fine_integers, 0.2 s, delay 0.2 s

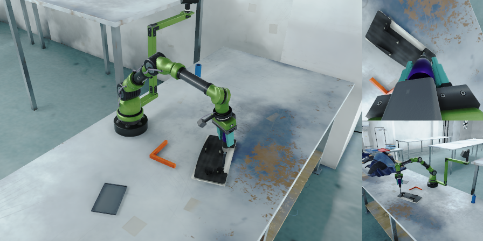R 546 -33 198, 10 22 -97, 92 -39 0, 42. Camera 996 -1009 1005, -47 68 -56, 81 58 3
54632,-3297,19766,-24965,-16566,-3043,4171

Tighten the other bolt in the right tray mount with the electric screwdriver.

54563,-3268,17316,-24960,-16560,-3051,3159
